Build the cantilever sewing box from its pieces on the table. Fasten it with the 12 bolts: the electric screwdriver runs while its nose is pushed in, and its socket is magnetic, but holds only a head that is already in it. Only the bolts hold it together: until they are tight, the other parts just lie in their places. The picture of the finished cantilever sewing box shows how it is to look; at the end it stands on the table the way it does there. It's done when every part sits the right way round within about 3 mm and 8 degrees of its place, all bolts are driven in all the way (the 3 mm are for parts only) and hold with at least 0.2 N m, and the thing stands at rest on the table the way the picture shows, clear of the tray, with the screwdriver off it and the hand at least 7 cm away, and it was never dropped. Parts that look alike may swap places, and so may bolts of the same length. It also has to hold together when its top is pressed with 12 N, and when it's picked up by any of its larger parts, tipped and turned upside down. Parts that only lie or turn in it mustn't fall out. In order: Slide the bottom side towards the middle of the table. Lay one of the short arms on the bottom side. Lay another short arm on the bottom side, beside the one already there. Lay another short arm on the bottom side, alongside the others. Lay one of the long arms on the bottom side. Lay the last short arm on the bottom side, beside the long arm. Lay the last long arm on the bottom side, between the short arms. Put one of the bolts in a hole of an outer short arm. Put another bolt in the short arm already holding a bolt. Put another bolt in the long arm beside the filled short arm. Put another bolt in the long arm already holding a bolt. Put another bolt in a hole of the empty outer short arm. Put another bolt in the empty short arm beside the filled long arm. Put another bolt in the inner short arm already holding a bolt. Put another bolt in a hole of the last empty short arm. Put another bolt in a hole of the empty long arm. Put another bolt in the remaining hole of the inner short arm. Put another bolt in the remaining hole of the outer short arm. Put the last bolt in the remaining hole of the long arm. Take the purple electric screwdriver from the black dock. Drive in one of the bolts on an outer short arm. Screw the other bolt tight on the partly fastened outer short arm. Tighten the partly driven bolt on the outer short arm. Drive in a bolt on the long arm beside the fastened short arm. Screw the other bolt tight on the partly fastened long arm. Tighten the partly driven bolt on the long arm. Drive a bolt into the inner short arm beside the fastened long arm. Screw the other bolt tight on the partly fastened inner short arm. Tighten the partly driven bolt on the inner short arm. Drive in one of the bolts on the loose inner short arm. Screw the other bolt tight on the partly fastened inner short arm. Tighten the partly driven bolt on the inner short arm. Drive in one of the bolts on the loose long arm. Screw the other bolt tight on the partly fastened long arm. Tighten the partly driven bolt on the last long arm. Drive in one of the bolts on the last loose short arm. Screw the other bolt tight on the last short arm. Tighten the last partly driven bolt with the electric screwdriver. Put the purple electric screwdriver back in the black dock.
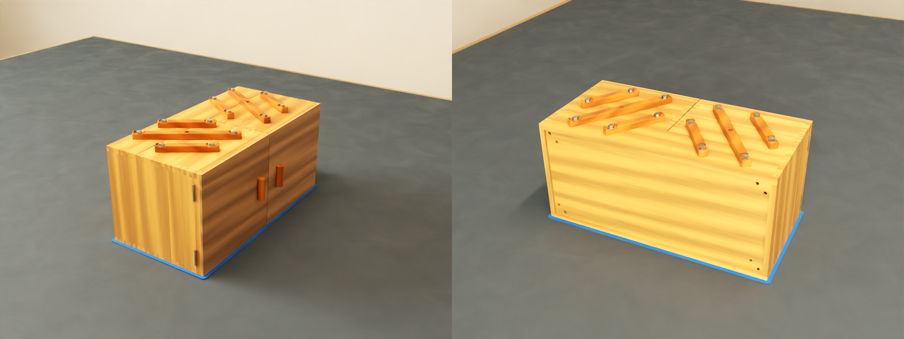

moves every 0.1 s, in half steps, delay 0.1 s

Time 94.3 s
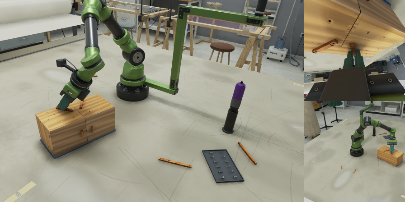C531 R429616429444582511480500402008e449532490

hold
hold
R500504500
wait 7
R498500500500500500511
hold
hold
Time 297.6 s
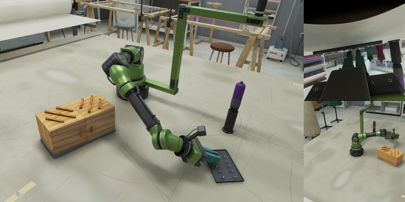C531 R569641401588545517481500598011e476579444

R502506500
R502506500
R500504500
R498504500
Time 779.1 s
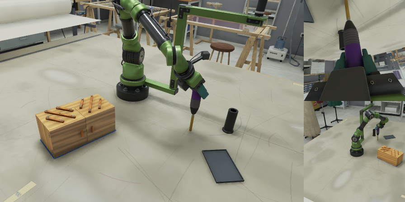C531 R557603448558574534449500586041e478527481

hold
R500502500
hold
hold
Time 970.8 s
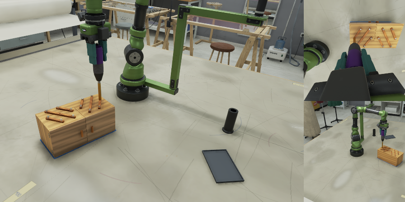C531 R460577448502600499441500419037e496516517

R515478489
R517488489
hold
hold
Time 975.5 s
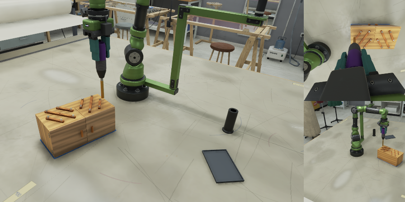C531 R463573446502600498441500419037e497516516

R503500488
R501500488
R501500490
R503500490
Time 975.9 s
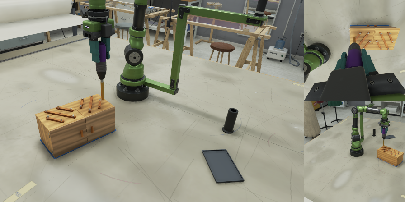C531 R463574444502600498441500419037e495516516

R503500488
R503500488
R503500490
R501500490
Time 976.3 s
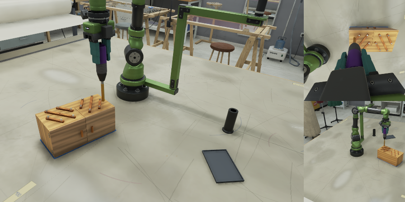C531 R464574441502600498441500419037e491516515

R501500488
R503502490
R504504492
R502506494
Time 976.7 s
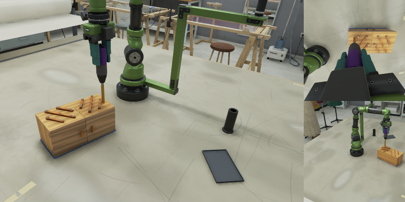C531 R465575439502600498441500419037e488516514

R502508496
R500508498
R500508498
R500506498
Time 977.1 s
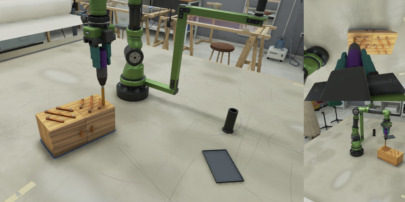C531 R465577439502600498441500419037e486516514

R500504500
hold
hold
R500498500
hold
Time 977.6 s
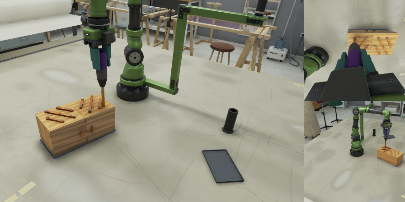C531 R465578438502600498441500419037e486516514

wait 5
R500500500
hold
R500500498
R500500498
R500500500
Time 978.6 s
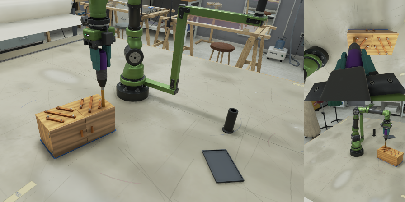C531 R465579438502600498441500419037e486516513

hold
hold
hold
hold
hold
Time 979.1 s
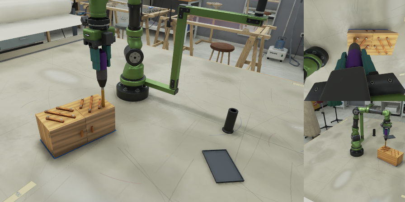C531 R465579438502600498441500419037e486516513

hold
R500502500
R500504500
hold
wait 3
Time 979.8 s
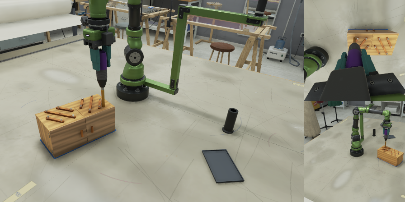C531 R465579438502600498441500419037e486516513

hold
hold
hold
hold
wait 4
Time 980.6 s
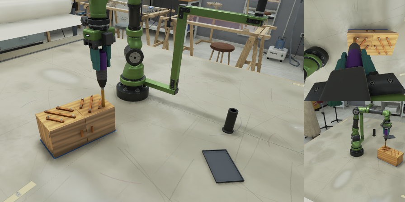C531 R465579438502600498441500419037e486516513

hold
hold
hold
hold
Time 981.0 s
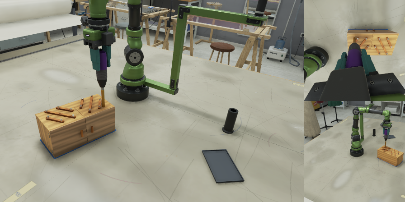C531 R465579438502600498441500419037e486516513

hold
hold
hold
hold
hold
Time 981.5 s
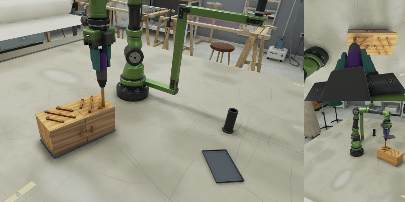C531 R465579438502600498441500419037e486516513

hold
hold
hold
hold
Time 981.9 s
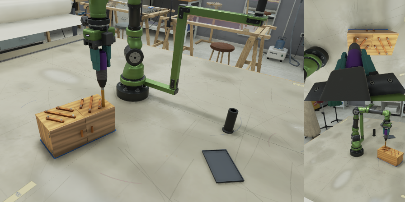C531 R465579438502600498441500419037e486516513

hold
hold
hold
hold
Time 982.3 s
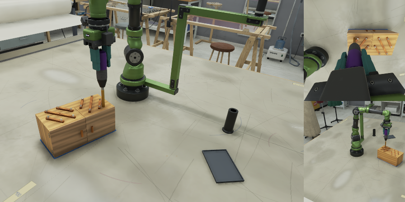C531 R465579438502600498441500419037e486516513

hold
hold
hold
hold
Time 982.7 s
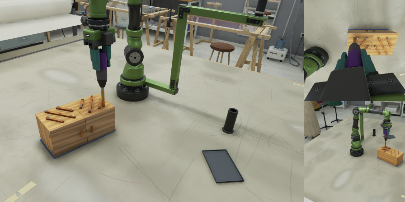C531 R465579438502600498441500419037e486516513

hold
hold
hold
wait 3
R500498500
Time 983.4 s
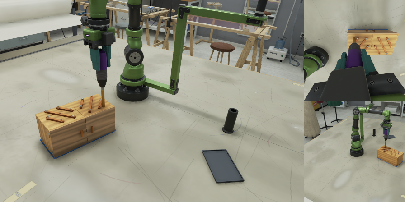C531 R465579438502600498441500419037e486516513

R500488500
R500478498
R500468494
R497470488
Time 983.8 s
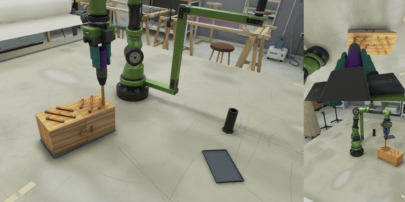C531 R465576438502600498441500419037e486516513

R495482478
R493492476500500502500
R495498486
R500498494500500500500
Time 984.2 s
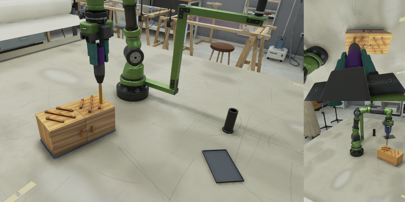C531 R464573434501600498441500419037e479516511

hold
hold
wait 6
R498498502
R494500504
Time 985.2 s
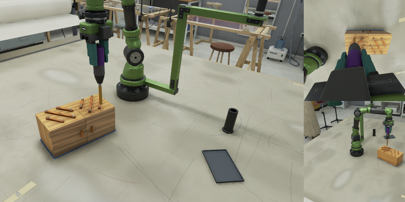C531 R464573434502600498441500419037e478517511

R492502506
R492504506
R494504506
R496504504
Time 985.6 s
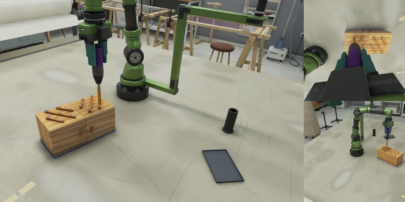C531 R462574435502600498441500419037e479516511

R500504500
R500504498
R502504500
R502504500
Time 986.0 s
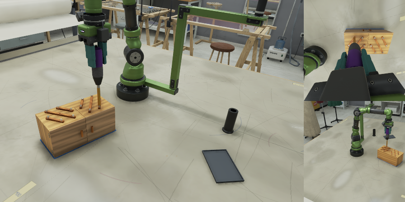C531 R462575435501600498441500419037e479516511

R500504500
hold
R498502500
R498502500
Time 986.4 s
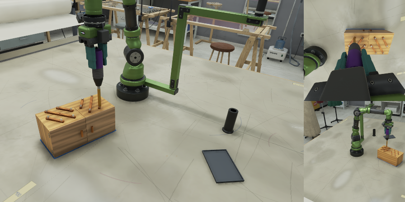C531 R462576435502600499441500419037e479516511

R498504500
R500506500
R500508500
R500508500
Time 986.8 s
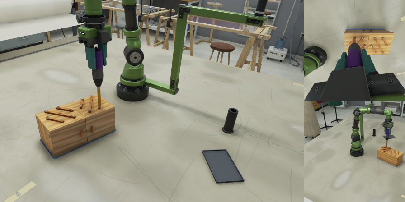C531 R462577435502600499441500419037e479516511

hold
R500506502
R502506500
hold
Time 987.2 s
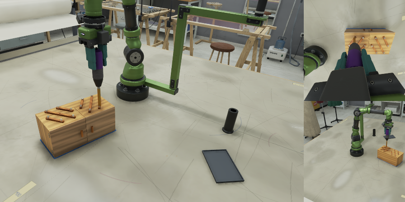C531 R462577435502600499441500419037e478517511

R498508502
hold
R498508498
hold
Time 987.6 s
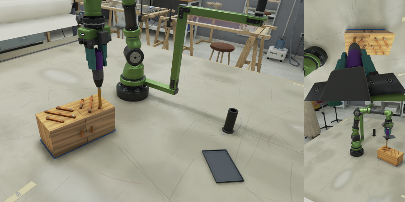C531 R462577435503600498441500419037e478517511

R500510504
R504510498
hold
R500510502
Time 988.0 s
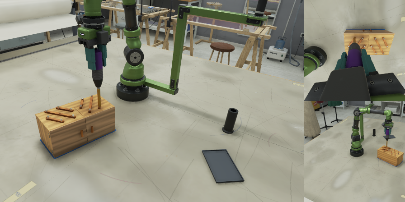C531 R461577435502600498441499419037e479516511

hold
hold
R496512500
hold
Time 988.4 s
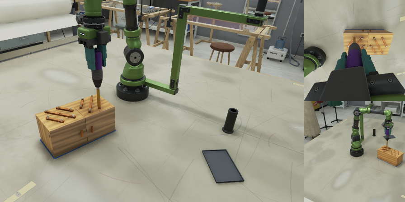C531 R461577435500600498441499419037e479516512

R504512498
R496514498
hold
hold
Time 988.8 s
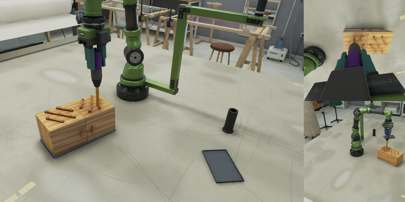C531 R461577436500600499441499420037e479516512

hold
R496516500
hold
R500498500500500500500
